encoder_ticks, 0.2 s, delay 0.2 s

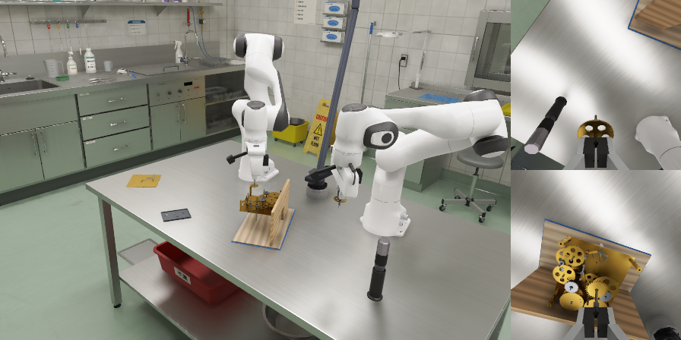R joints -2 -3 45 141 4 40 84, 407 -30 213, 1 2 -100, -69 -72 -2, 3. L joints -108 65 115 144 -53 82 -185, 452 379 293, -2 -5 -100, -70 -71 5, 2. Camera 1508 967 858, -68 -62 -39, -68 73 3
2030,2015,2562,3650,2091,2505,3008,3,819,2787,3354,3691,1448,2982,-55,2

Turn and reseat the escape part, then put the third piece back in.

2030,2017,2560,3649,2089,2505,2989,0,820,2787,3354,3690,1449,2983,-56,0
